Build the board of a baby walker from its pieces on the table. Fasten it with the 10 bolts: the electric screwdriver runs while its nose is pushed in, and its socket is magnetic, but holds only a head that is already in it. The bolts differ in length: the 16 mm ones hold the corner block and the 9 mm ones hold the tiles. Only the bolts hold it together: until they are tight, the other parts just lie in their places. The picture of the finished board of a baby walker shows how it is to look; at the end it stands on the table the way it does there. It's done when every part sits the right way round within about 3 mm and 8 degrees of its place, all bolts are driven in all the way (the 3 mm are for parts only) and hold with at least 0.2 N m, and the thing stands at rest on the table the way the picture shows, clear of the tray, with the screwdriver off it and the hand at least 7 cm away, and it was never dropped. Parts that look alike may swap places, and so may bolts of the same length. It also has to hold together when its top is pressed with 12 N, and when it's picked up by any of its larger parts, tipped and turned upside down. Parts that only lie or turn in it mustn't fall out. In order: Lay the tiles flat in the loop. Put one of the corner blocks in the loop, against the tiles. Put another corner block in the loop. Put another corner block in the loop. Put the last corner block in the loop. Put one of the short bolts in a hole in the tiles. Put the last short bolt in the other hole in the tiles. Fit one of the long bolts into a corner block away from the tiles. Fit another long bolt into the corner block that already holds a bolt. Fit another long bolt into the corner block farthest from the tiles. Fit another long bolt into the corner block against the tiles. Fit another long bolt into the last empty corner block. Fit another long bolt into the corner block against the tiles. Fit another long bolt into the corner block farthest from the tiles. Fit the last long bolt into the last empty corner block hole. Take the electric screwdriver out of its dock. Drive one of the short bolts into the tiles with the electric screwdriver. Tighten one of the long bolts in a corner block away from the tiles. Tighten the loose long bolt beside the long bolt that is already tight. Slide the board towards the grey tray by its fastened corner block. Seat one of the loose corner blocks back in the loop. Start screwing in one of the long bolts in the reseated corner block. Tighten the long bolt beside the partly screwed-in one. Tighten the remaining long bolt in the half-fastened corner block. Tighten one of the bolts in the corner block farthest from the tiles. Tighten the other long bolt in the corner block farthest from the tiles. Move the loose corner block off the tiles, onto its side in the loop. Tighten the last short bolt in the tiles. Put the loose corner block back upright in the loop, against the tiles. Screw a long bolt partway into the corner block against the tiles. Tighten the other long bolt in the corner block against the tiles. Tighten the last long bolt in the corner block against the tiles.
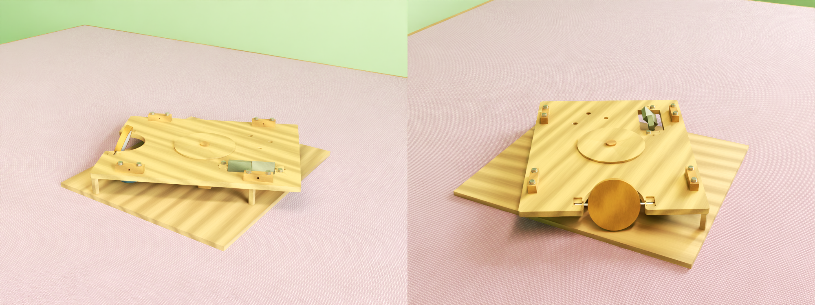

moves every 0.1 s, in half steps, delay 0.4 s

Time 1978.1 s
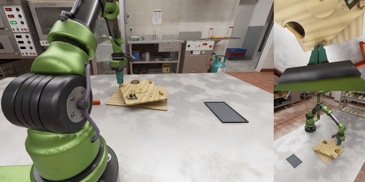C526 R471570416501600500460500408006e473476347

R504502504500578500500
R504502504501576499500
R504502504501576499500
R506502503501578499500
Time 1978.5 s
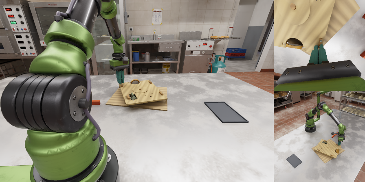C526 R471570416500600500417500444006e470476347

R506502503503578500500
R506502503503578500500
R504502501501578499500
R504502501501578499500
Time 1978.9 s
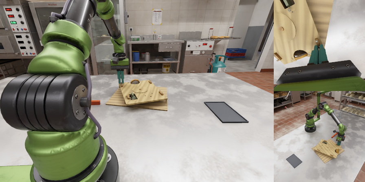C526 R472570416500600499400500498006e466477348

R504502501501576499500
R503500500503576500500
R504502498503578500500
R504502498500578500500
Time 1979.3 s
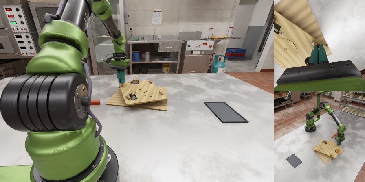C526 R473570416500600499415501553006e462477348

R503502497500578500500
R501502499501578499500
R501502499501568499500
R500502497500552500505
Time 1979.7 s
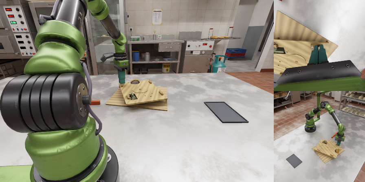C526 R473570416500600500457500591006e458477348

R499502499500532500500
hold
R500500500
hold
